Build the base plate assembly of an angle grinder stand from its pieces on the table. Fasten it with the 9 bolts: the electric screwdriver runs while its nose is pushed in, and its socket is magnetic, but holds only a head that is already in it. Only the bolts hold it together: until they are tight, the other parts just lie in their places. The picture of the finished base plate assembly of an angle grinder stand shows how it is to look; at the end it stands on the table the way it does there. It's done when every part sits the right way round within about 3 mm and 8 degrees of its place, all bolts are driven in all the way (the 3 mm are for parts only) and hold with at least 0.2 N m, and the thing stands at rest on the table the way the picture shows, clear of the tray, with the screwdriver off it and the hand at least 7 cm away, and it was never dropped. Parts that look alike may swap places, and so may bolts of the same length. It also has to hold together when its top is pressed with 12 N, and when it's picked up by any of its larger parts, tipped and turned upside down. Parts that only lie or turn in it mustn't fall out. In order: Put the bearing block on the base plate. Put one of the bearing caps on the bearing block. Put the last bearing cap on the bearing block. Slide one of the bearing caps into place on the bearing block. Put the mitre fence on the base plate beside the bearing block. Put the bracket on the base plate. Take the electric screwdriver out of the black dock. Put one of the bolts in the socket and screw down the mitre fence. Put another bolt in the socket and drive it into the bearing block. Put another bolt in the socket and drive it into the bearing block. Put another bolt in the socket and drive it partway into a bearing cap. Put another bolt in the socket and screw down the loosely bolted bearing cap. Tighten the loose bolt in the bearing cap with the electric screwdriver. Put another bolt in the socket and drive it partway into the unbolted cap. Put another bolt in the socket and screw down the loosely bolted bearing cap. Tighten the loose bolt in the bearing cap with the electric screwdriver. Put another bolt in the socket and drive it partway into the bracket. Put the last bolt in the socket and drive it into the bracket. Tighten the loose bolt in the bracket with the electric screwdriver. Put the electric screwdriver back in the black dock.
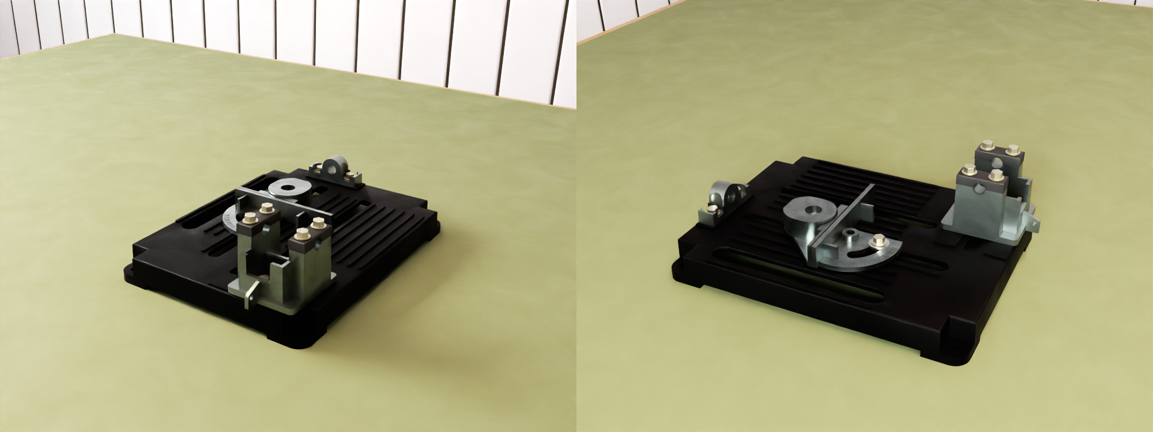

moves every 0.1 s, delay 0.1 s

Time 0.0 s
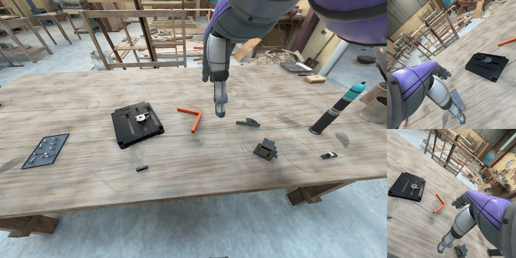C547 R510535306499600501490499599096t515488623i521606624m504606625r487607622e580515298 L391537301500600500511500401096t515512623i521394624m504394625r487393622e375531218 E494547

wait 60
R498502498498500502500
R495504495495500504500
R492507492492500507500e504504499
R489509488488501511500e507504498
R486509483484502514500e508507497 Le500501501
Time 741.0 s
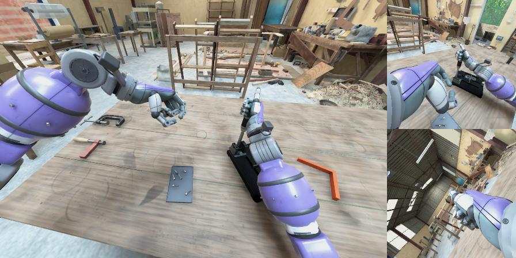C542 R542560362437486576578489562000t555600578i522535561m505532559r489529556e569598244 L490555320551577461444495418005t518468606i518439608m506457574r490460566e396554283 E510542

R500503500
R500504500
R500504500
R500503500
R500503500
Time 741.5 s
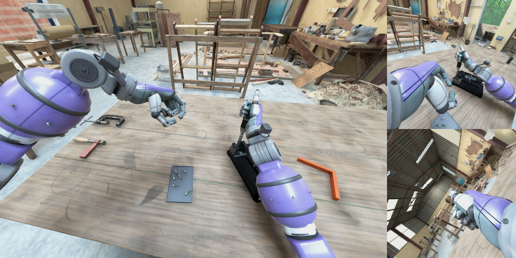C542 R542562362437486576578489562000t555600578i522535561m505532559r489529556e568599243 L490555320551577461444495418005t518468606i518439608m506457574r490460566e396554283 E510542

Rt499500500
R500501500
hold
R500501499
hold
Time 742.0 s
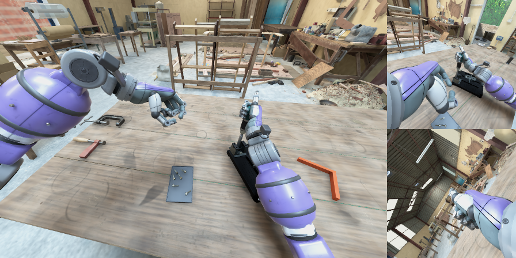C542 R542563362437486576578489562000t554600578i522535561m505532559r489529556e567599243 L490555320551577461444495418005t518468606i518439608m506457574r490460566e396554283 E510542

R500501500
hold
hold
R500502500
R500500500
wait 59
R500502500
R500504500
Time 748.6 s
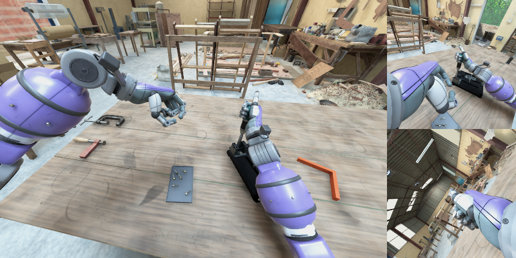C542 R542563362437486576578489562000t554600578i522535561m505532559r489529556e567599242 L490555320551577461444495418005t518468606i518439608m506457574r490460566e396554283 E510542

R500505500
hold
R500505501
hold
R501504500
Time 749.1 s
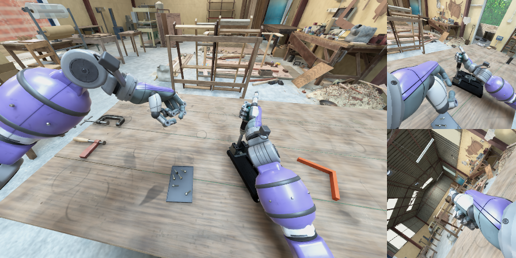C542 R542565359437487576578488562000t554600578i522535561m505532559r489529556e567600239 L490556317551577461444495418005t518468606i518439608m506457574r490460566e396555279 E510542

R501504500
R501505500
hold
hold
R500505500
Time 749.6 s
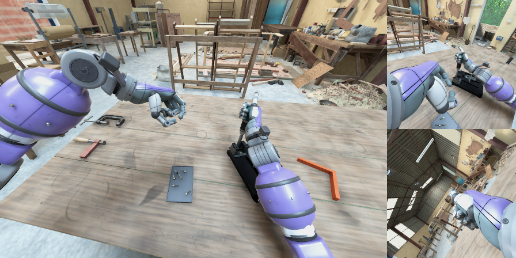C542 R542565362437487576578488562000t554600578i522535561m505532559r489529556e567599242 L490555320551577461444495418005t518468606i518439608m506457574r490460566e396554283 E510542

hold
hold
R501504501
R501505501
hold
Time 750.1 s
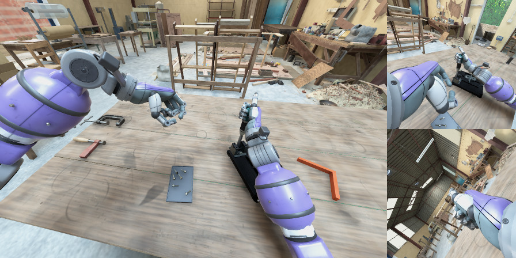C542 R542565362437487576578488562000t554600578i522535561m505532559r489530556e567600242 L490555320551577461444495418005t518468606i518439608m506457574r490460566e396554283 E510542

hold
hold
R501505500
hold
hold
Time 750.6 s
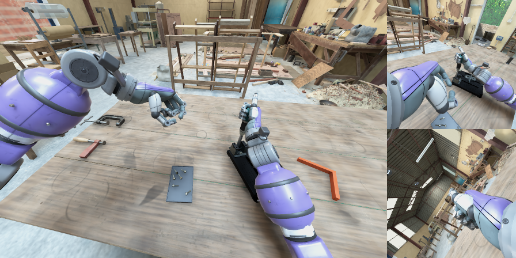C542 R542565362437487576578488562000t554600578i522535561m505532559r489529556e567600242 L490555320551577461444495418005t518468606i518439608m506457574r490460566e396554283 E510542

R500505500
hold
hold
R501505501
hold
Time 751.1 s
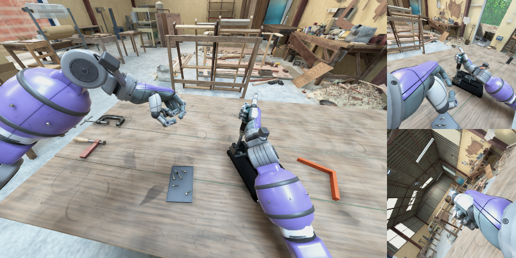C542 R542566362437487576578488562000t554600578i522535561m505532559r489530556e567600242 L490555320551577461444495418005t518468606i518439608m506457574r490460566e396554283 E510542

hold
R501505500
hold
R500505500
hold
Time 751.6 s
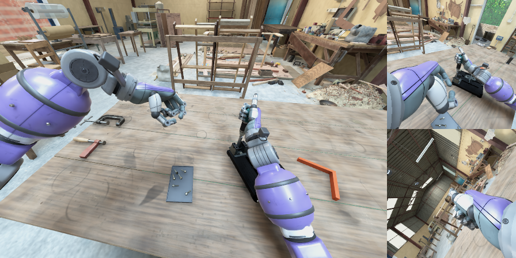C542 R542566362437487576578488562000t554600578i522535561m505532559r489529556e567600242 L490555320551577461444495418005t518468606i518439608m506457574r490460566e396554283 E510542

hold
R501505501
R501506501
Rr499503497
hold
